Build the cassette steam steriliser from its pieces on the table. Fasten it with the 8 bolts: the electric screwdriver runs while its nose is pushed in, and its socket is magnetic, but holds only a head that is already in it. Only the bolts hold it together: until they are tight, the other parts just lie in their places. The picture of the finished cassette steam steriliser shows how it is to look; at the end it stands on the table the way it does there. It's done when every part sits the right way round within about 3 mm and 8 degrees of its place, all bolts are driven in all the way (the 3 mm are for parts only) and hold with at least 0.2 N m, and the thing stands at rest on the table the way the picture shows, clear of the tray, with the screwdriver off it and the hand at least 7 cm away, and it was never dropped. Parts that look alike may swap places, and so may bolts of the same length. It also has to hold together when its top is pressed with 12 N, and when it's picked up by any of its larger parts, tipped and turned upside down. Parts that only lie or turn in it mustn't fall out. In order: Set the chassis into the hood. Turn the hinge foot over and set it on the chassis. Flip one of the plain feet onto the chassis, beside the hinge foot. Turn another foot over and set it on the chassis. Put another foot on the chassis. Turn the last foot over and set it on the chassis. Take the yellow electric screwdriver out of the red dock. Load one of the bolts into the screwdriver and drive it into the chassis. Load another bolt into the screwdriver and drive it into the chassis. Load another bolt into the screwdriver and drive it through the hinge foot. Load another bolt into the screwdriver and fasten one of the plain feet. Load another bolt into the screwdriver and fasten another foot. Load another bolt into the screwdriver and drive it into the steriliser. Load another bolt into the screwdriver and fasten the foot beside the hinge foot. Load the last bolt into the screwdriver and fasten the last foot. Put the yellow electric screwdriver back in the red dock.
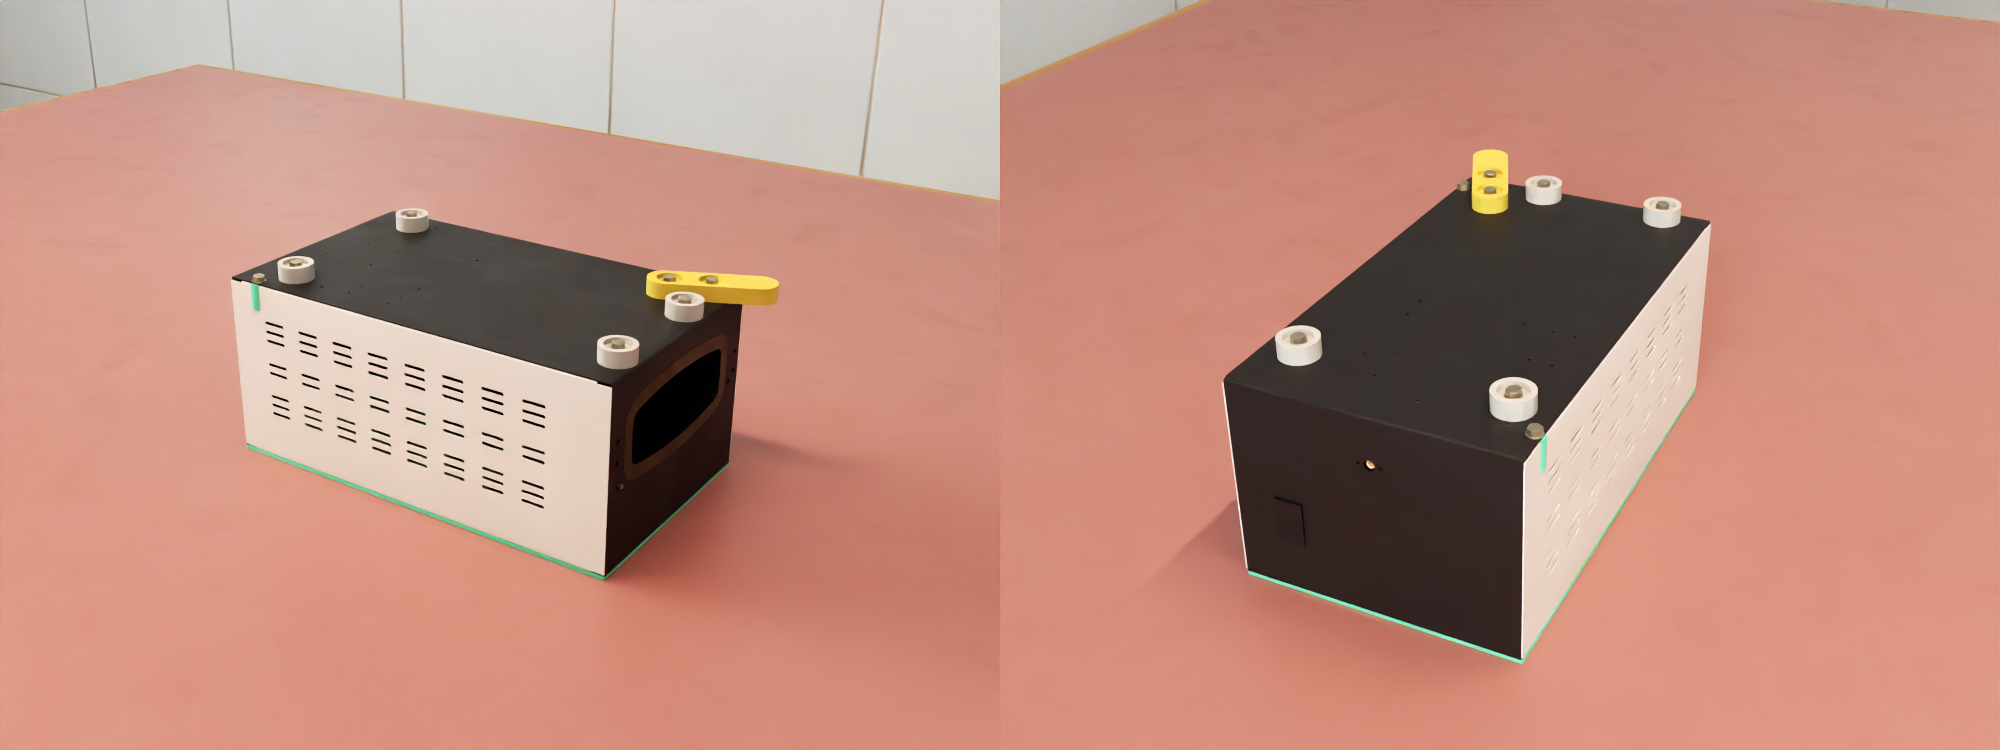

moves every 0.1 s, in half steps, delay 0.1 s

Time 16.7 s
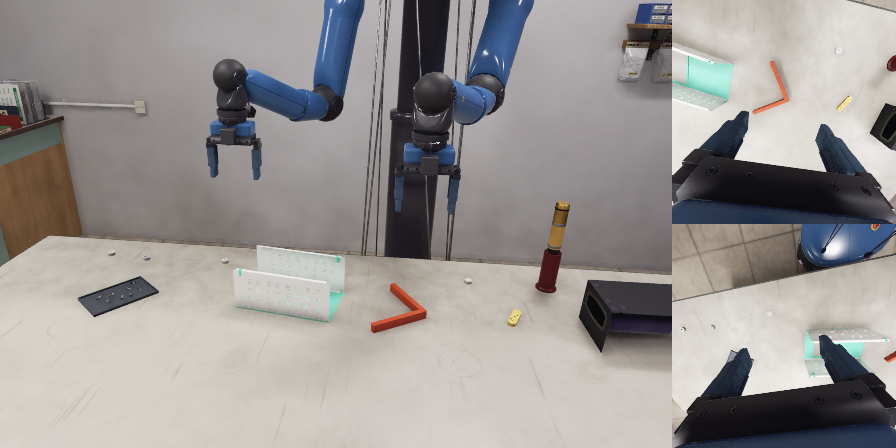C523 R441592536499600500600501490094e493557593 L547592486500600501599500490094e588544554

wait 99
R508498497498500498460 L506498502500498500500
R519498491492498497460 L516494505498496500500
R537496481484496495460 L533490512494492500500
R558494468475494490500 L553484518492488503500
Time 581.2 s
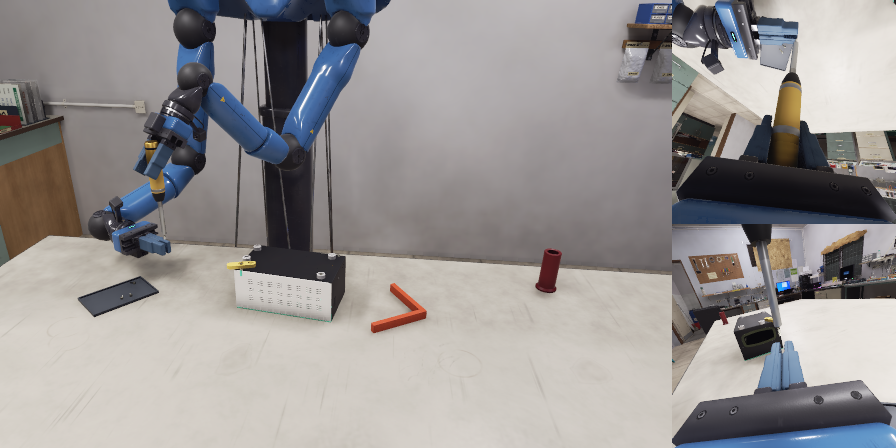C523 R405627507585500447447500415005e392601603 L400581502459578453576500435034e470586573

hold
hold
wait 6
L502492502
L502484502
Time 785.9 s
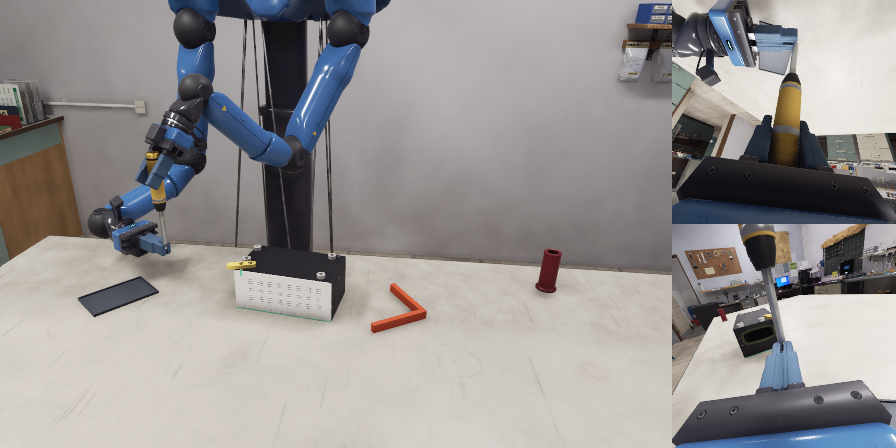C523 R405627507585503448447500415003e392601604 L400586502459578452576500435034e472588575

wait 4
R500500502500500500505
hold
hold
hold
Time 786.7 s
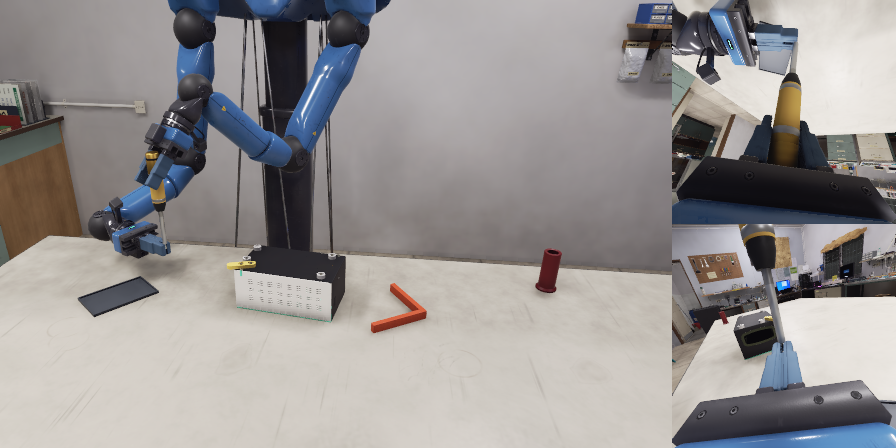C523 R405627507585501447447500415003e392601603 L400586502459578452576499435034e472588575

hold
hold
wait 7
L500494500
L500488500
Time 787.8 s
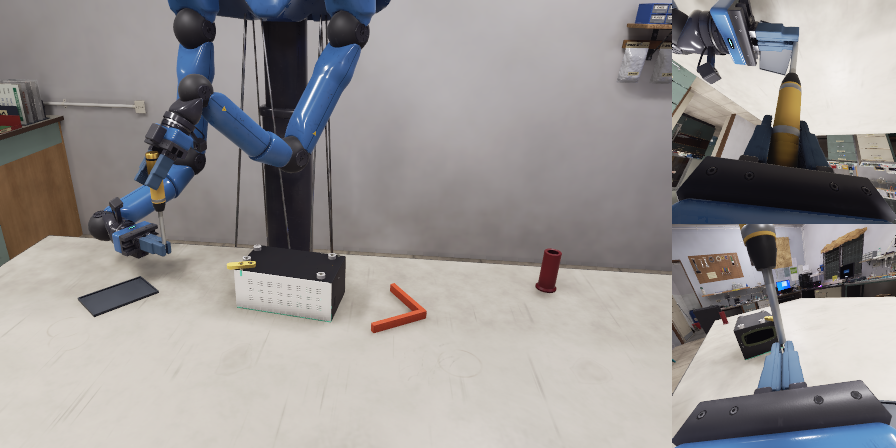C523 R405627507585501447447501415005e392601603 L400586502459578452576500435034e472588575

L502482500
L502478500
L500476500
L500478502
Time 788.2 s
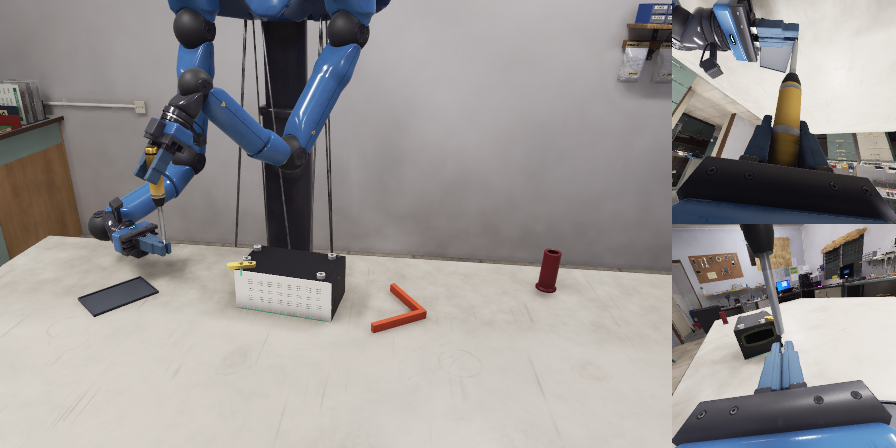C523 R405627507585501447447501415005e392601603 L400583502459578452576500435034e471587574

L502486502
hold
L500496502
hold
hold
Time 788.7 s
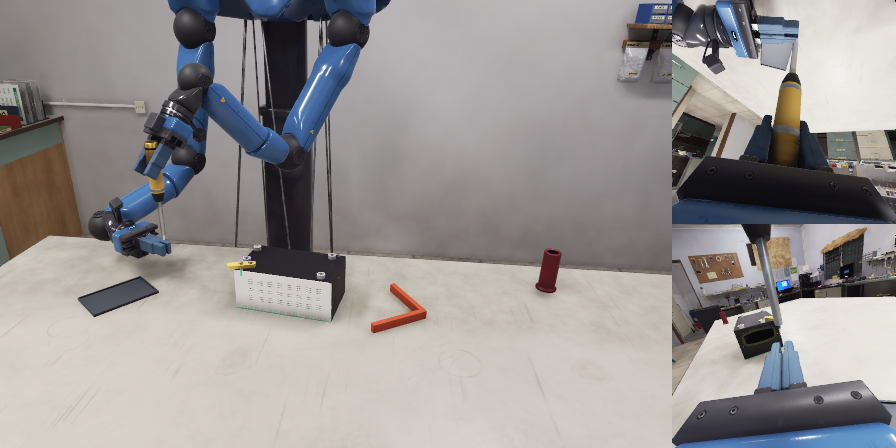C523 R405627507585501447447501415005e392601603 L400580502459578452576500435034e470586573

hold
hold
hold
hold
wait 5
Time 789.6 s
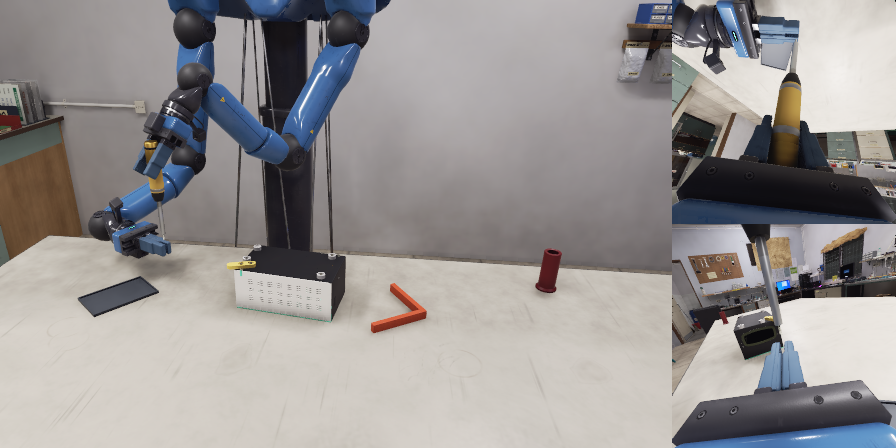C523 R405627507585501447447501415005e392601603 L400580502459578452576500435034e470586573

hold
hold
hold
hold
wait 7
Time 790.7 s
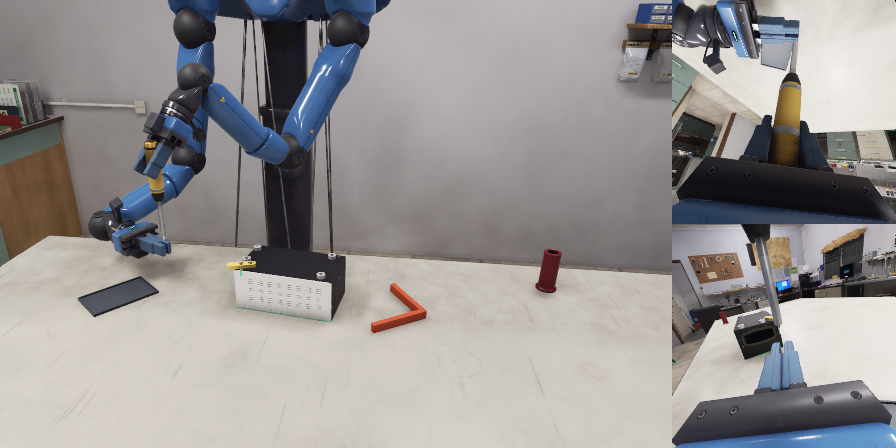C523 R405627507585501447447501415005e392601603 L400580502459578452576500435034e470586573

hold
hold
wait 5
L502494500
L504486500
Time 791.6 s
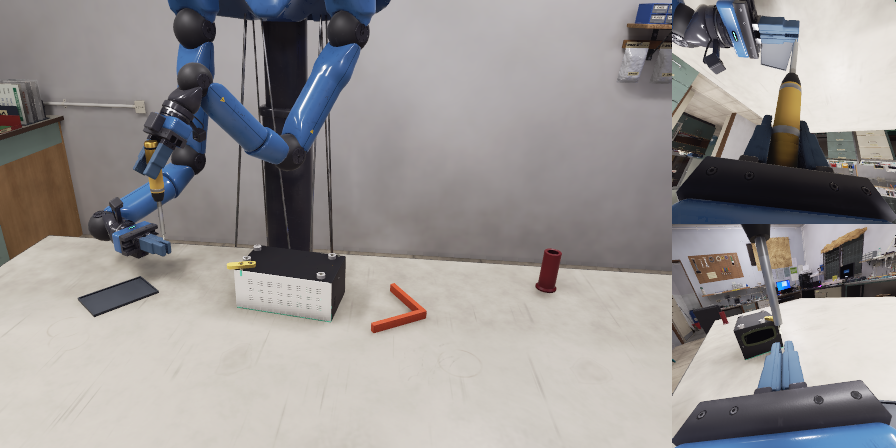C523 R405627507585501447447501415005e392601603 L400580502459578452576500435034e470586573

R506498498500498500497 L512480501500498500500
R518496495500498502500 L530478502500496500500
R534492492502496506500 L554484504500492500500
R551486488505494510500 L579496505500488500500
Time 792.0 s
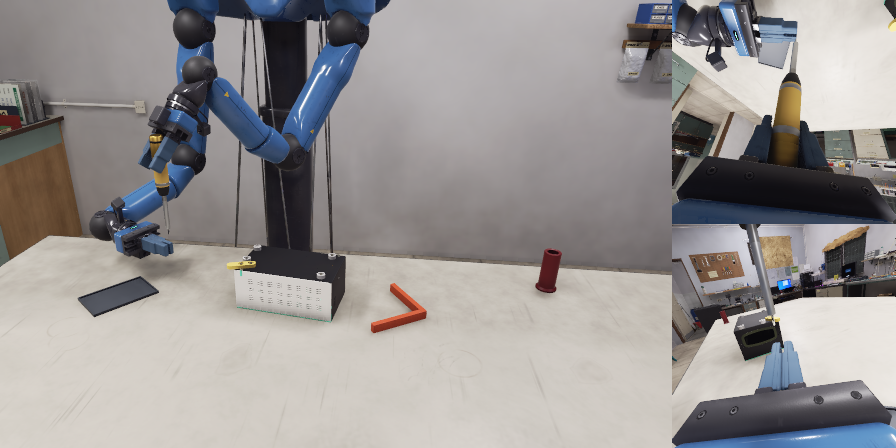C523 R407627506586502449449500414000e392601603 L405577502460577451577500436034e470586572

R569482487505492514500 L595504506500486500500
R583480486507492514500 L601506507500486500500
R587478484507492516500 L603508507500486500500
R587478484507490516500 L605508507500486500500
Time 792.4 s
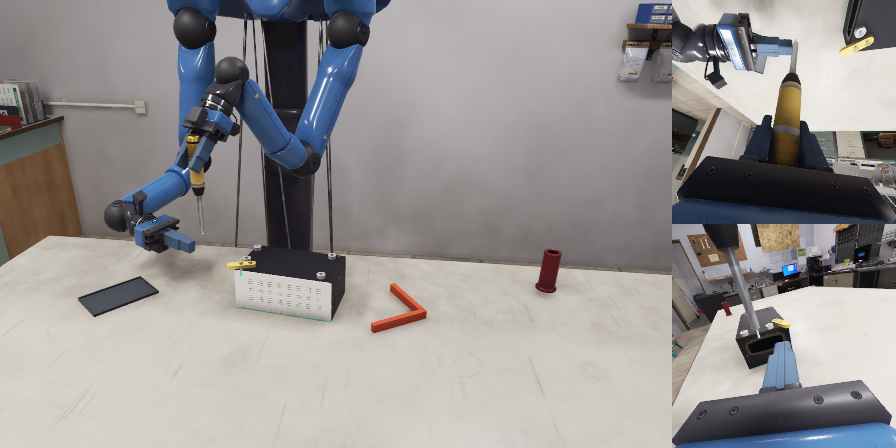C523 R424623503588513454454500411000e396601604 L425577504465577447583500445034e479591575

R587480482507490516500 L603510507500486500500
R585480480507490516500 L595514506500486500500
R579482481507492514500 L580516504500488498500
R569492483505494510500 L558518504500492498500
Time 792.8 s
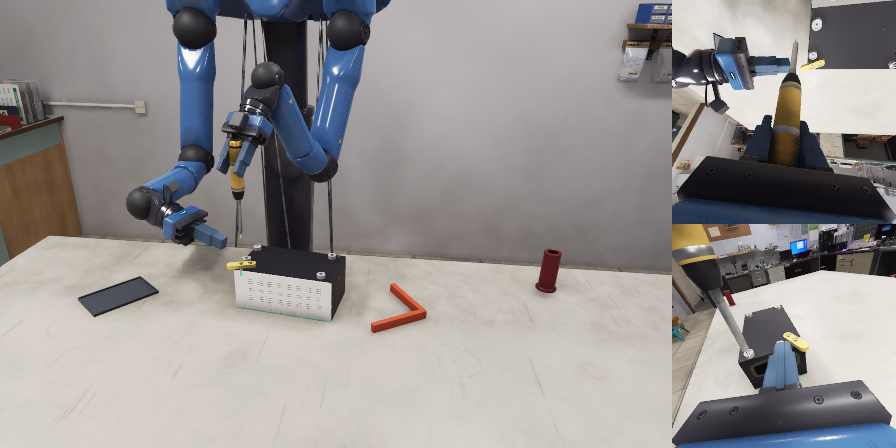C523 R443618499589526462461499408000e399601601 L447580505470577444588500453034e490596581

R553502486503496508500 L534516504502494500500
R536512492502498504500 L514512501
R522514494502498502500 L502508500
R512512497
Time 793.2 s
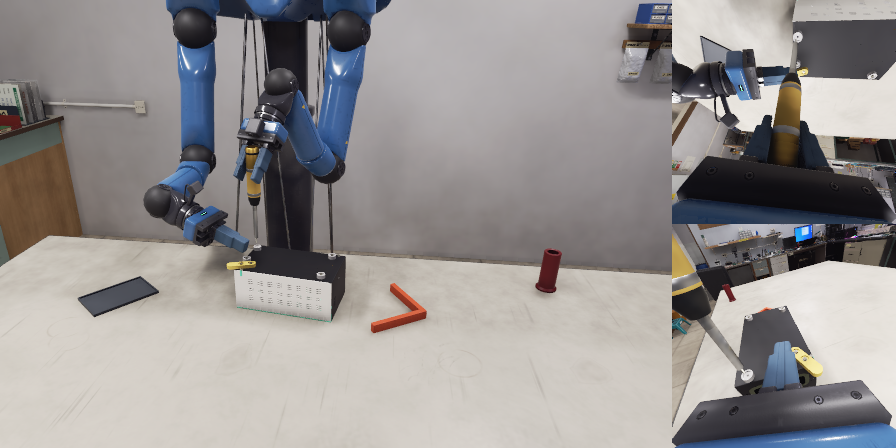C523 R454619496589531465464500407000e401600596 L454584505472577443590501457034e495599585

R506506500
hold
hold
hold
hold
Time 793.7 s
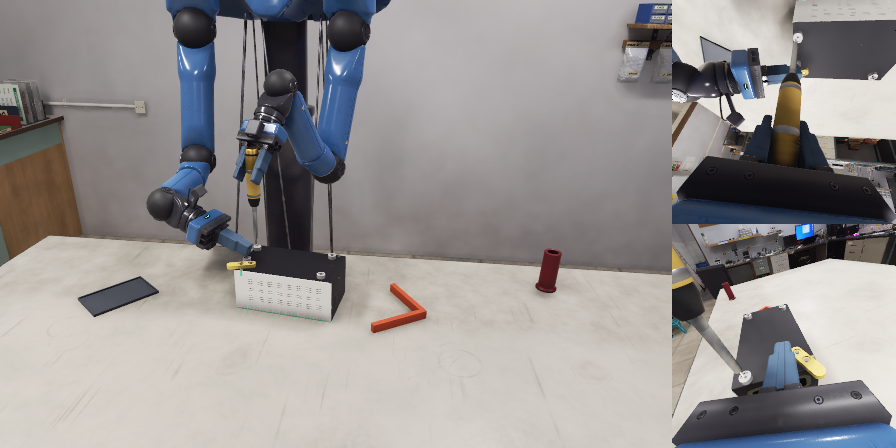C523 R455621496589531466464500407000e402599595 L454584505472578443590501457034e495599585

hold
hold
hold
hold
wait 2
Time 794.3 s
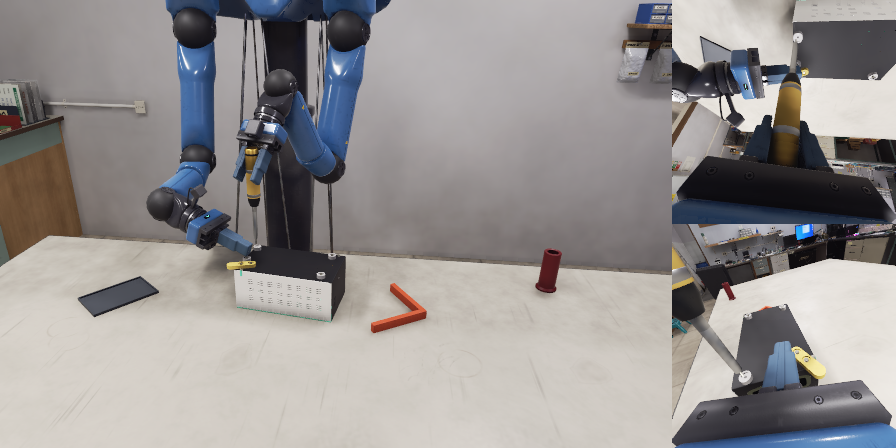C523 R455621496589531466464500407000e402599595 L454584505472578443590501456034e495599585

hold
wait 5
R500502500
R500508500
R500510500
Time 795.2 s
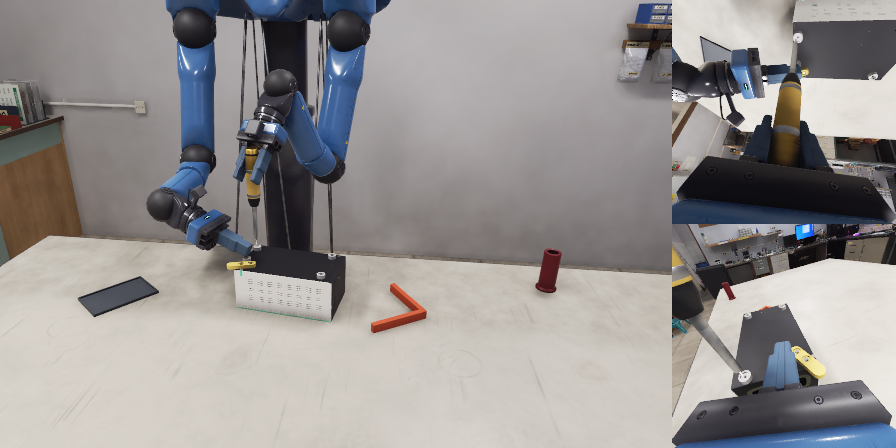C523 R455621495589531466464500407000e402599595 L454584505472578443590500456034e495599585

R500510500
R500508500
hold
hold
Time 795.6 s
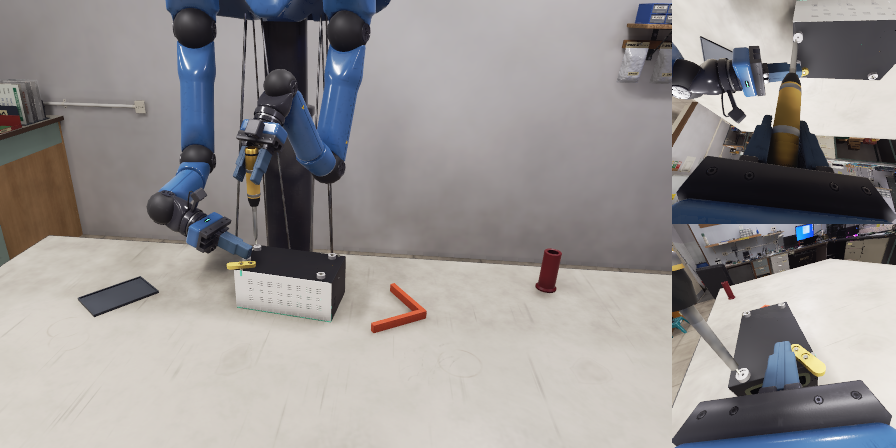C523 R455622495589531465464500407000e402599595 L454584506472577443590500456034e495599585

hold
hold
R502506500
hold
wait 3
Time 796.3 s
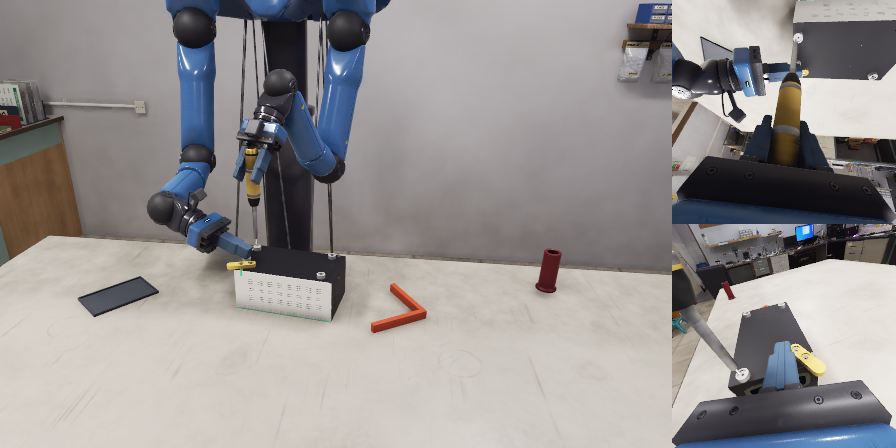C523 R455623495589531465464500407000e402599595 L453584506472577443590500456034e495599585

hold
hold
hold
hold
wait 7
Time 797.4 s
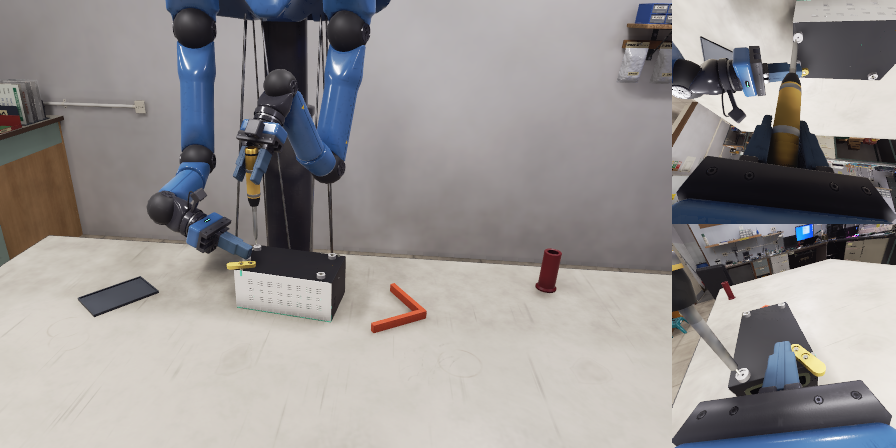C523 R455623495589531465464500407000e402599595 L454584506472577443590500456034e495599585

hold
hold
hold
hold
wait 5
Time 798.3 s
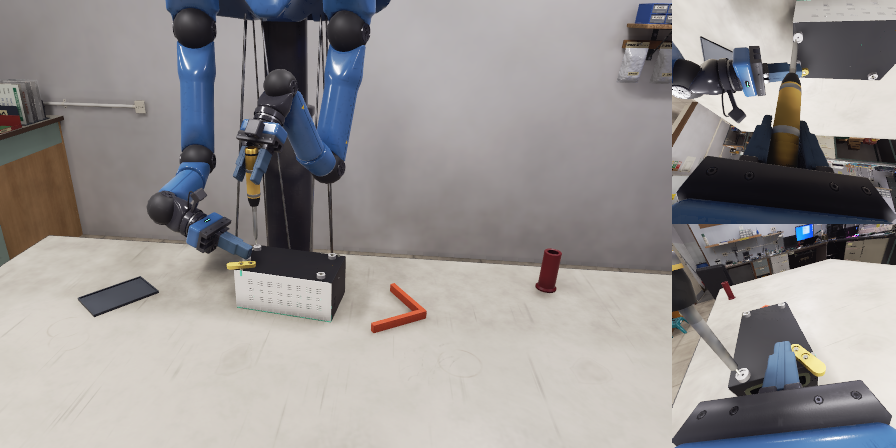C523 R455623495589531465464500407000e402599595 L454584506472577443590500456034e495599585

hold
hold
hold
hold
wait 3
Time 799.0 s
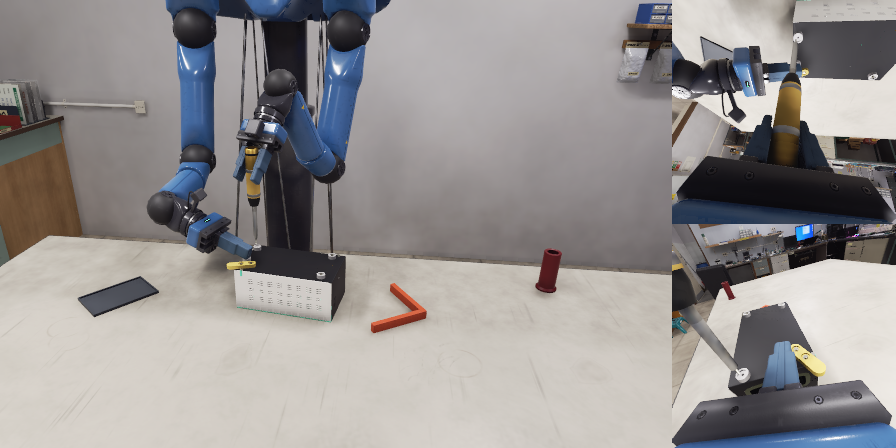C523 R455623495589531465464500407000e402599595 L454584506472577443590500456034e495599585

hold
hold
hold
hold
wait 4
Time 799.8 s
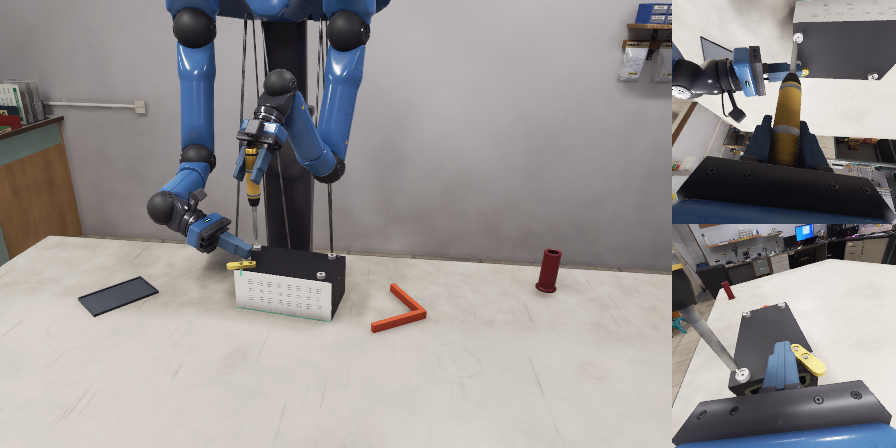C523 R455623495589531465464500407000e402599595 L454584506472577443590500456034e495599585

hold
hold
hold
hold
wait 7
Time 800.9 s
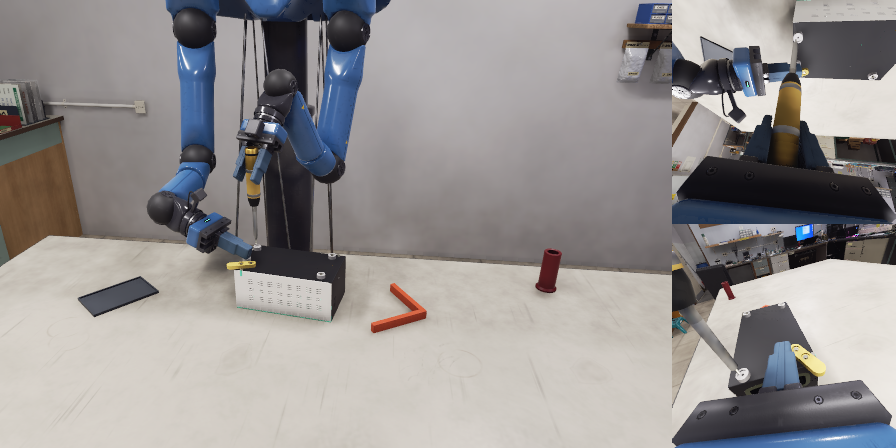C523 R455623495589531465464500407000e402599595 L454584506472577443590500456034e495599585

hold
hold
hold
hold
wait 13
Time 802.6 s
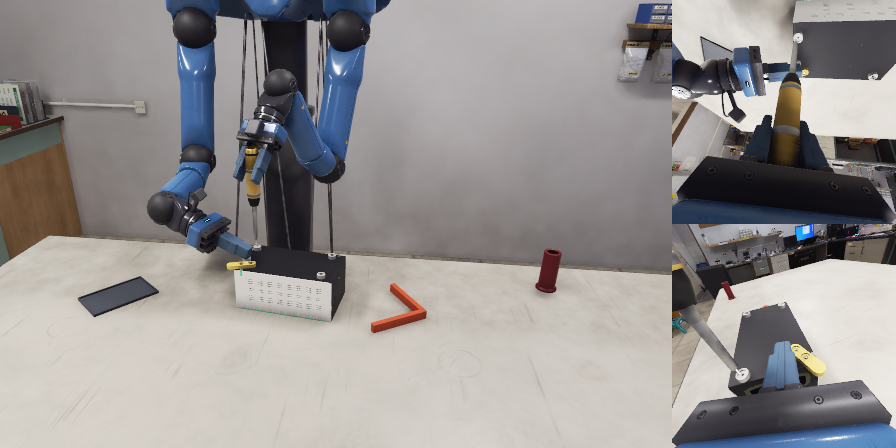C523 R455623495589531465464500407000e402599595 L454584506472577443590500456034e495599585

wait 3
L502502498
L504506496
L506506498
L504506500
L502506500
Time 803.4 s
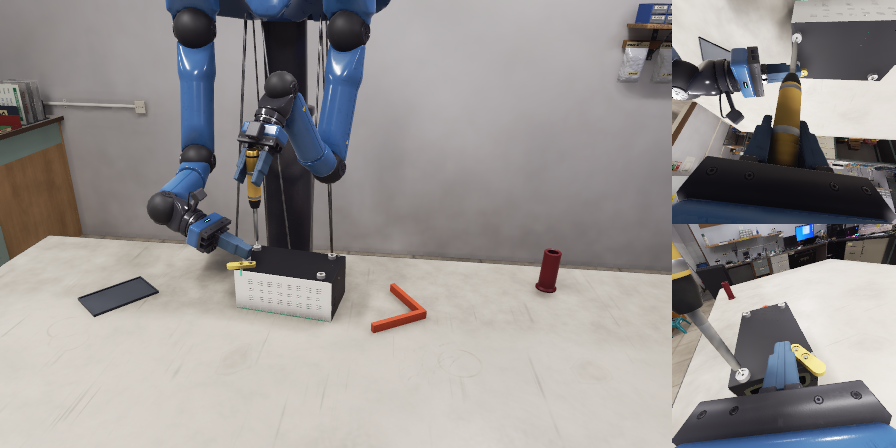C523 R455623495589531465464500407000e402599595 L454585505472578443590500456034e496599586

L500504500
L500504500
L500504500
L500502500
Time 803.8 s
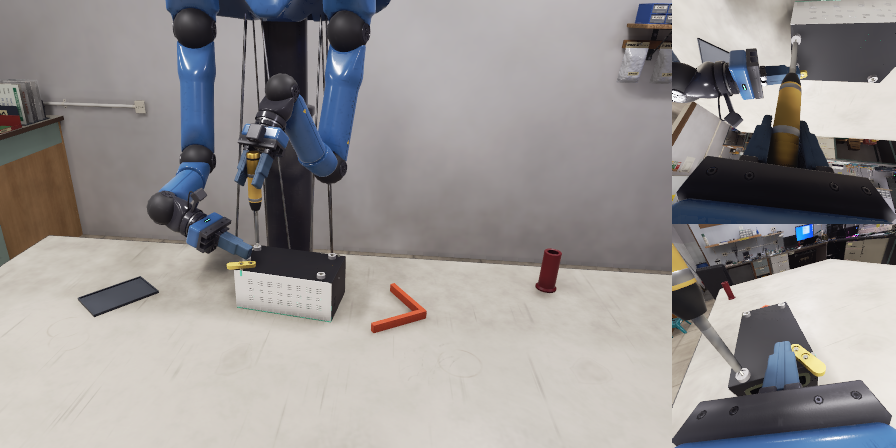C523 R455623495589531465464500407000e402599595 L454587505472577443590500456034e497599587

hold
hold
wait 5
L500502500
hold
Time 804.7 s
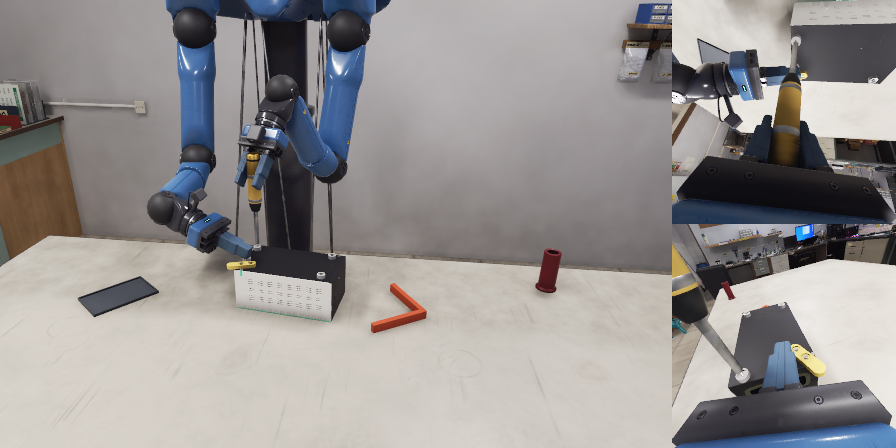C523 R455622495589531465464500407000e402599595 L454587505472577443590500456034e497599587

L500502500
L502502500
R500506502 L502502498
L500500496
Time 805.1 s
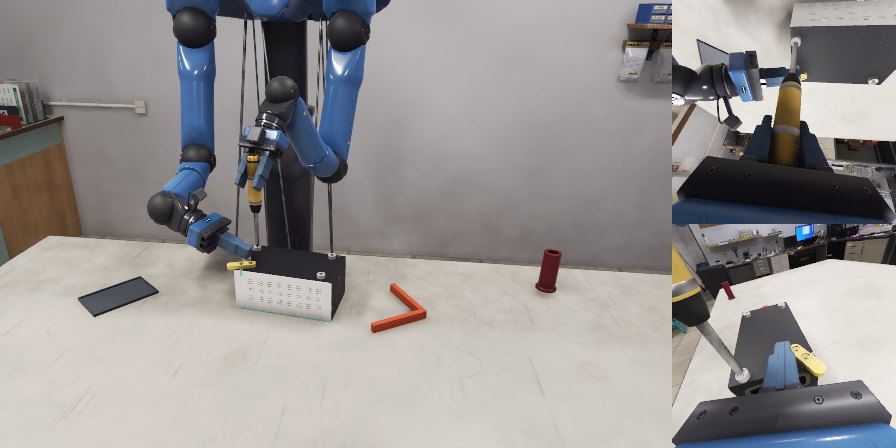C523 R455622495589531465464500407000e402599595 L454588505472577443590500456034e497600588

L502498498
L504498502
L502498504
L498498504
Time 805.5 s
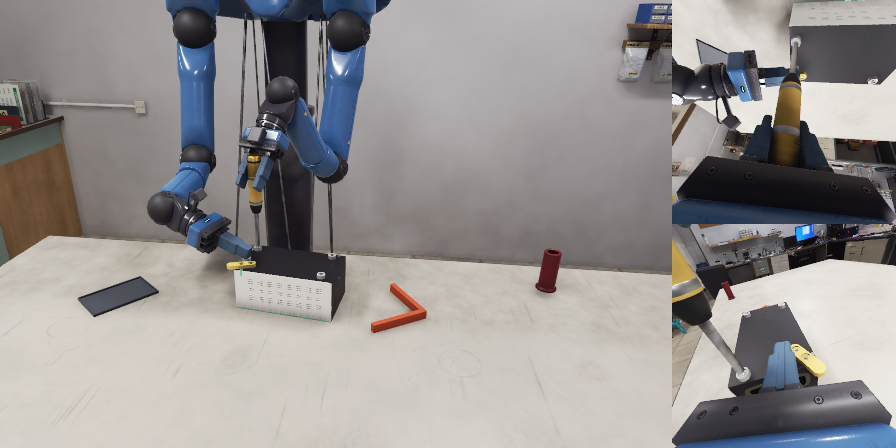C523 R455622495589530465464500407000e402599595 L455588505472577443590501456034e497600588

L496498504
R500508502 L496500500
L498498496
hold
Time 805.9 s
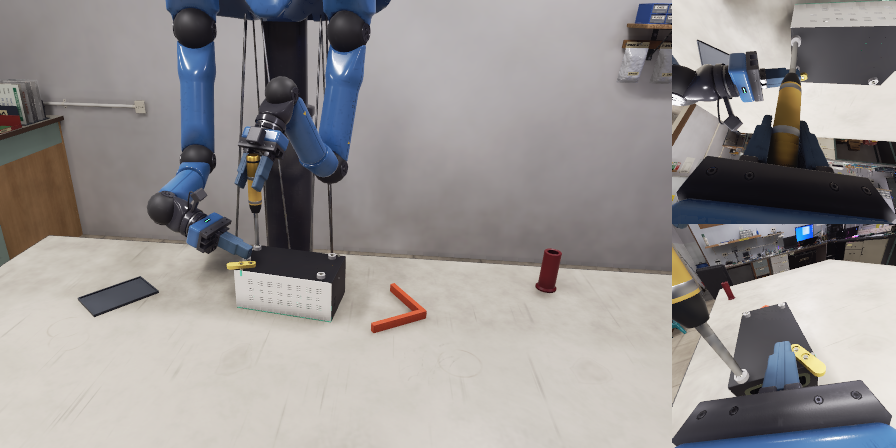C523 R455622495589530465464499407000e402599595 L454588505472578443590500457034e497600588

L502498496
L504500498
L504500502
hold
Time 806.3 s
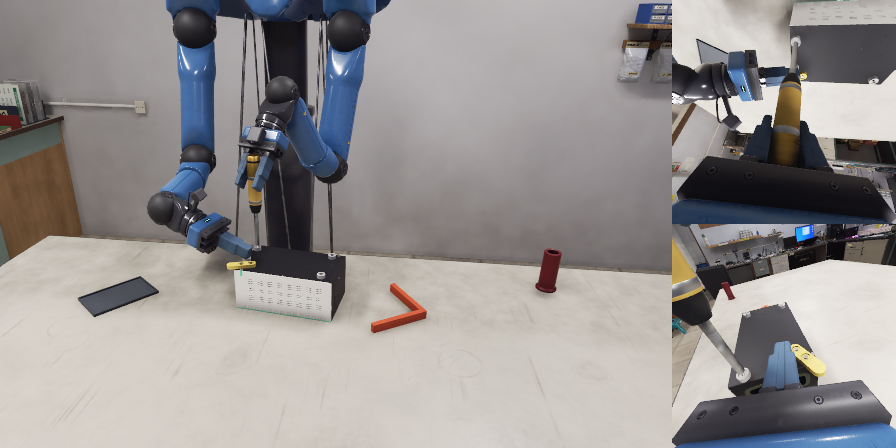C523 R455623495589530465464499407000e402599595 L454588505472577443590501456034e497600588

L502500502
L502502500
L498502500
hold
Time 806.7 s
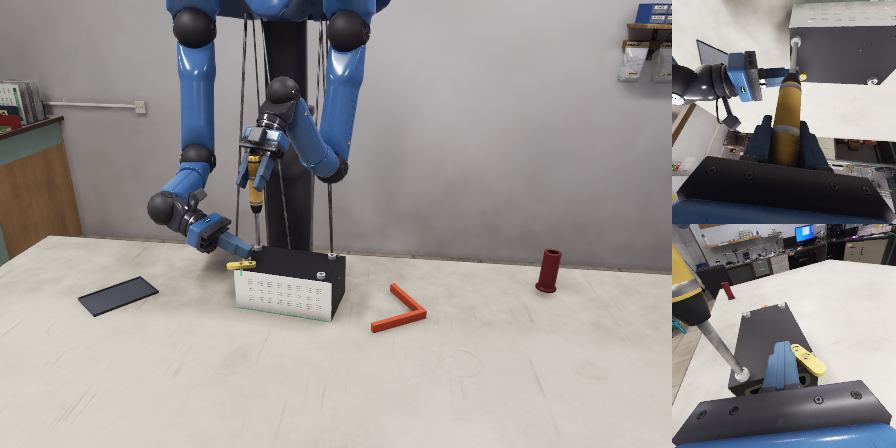C523 R455623495589530465464499407000e402599595 L455588505472577443590501456034e498600588

hold
L498504498500500500500
hold
hold
